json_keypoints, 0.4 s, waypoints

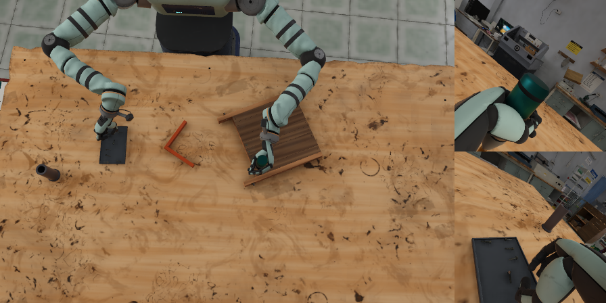R 629 -271 38, 16 11 -98, 61 -79 1, 5, tips 15 26 90, 15 52 91, 6 36 62. L 764 246 168, 61 -78 -15, -77 -62 10, 0, tips 15 -43 99, 20 -44 104, 4 -34 100. Base. Camera 1035 175 1466, -25 -1 -97, -5 100 1
{"right": {"points": [609.6, -284.8, 156.2, 621.0, -261.5, 38.4, 636.5, -281.4, 38.6], "thumb": [14.8, 26.5, 90.3], "index": [15.0, 52.4, 91.4], "middle": [5.7, 36.2, 61.8]}, "left": {"points": [690.6, 339.1, 186.7, 755.9, 239.4, 169.3, 771.4, 251.9, 167.4], "thumb": [14.7, -43.4, 99.3], "index": [19.8, -44.4, 104.3], "middle": [4.2, -33.6, 99.7]}, "base": [0.0, 0.0, 0.000]}

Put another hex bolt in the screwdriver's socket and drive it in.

{"right": {"points": [607.6, -285.0, 153.3, 622.0, -261.1, 35.9, 634.8, -283.1, 35.7], "index": [14.9, 52.4, 91.4], "middle": [5.6, 36.4, 61.6]}, "left": {"points": [691.3, 339.6, 181.2, 756.7, 239.8, 164.8, 772.2, 252.3, 162.7], "thumb": [24.5, -60.5, 89.2], "index": [15.6, -25.3, 93.9], "middle": [4.2, -32.3, 98.9]}}
